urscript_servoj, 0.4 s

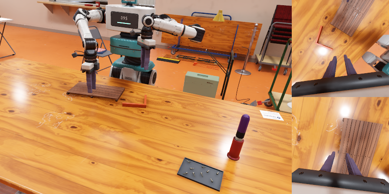R joints 95 -7 -125 46 -60 69 125, 566 5 54, 0 0 -100, -98 -19 0, 44. L joints 82 60 -72 123 -88 102 22, 375 250 179, 0 0 -100, -64 -77 0, 30. Torso joints 331. Base. Camera 1512 652 570, -85 -28 -44, -35 93 7
servoj([1.6551, -0.1253, -2.1794, 0.7987, -1.0518, 1.2085, 2.1767]) # right
rq_move(167) # right
servoj([1.4267, 1.0483, -1.2536, 2.1434, -1.5304, 1.7727, 0.3907]) # left
rq_move(195) # left
set_torso([0.331])
set_base([0.000, 0.000, 0.0000])

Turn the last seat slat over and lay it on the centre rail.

servoj([1.6685, -0.1234, -2.1731, 0.8018, -1.0475, 1.2212, 2.1758]) # right
rq_move(166) # right
set_base([0.000, 0.000, 0.0003])
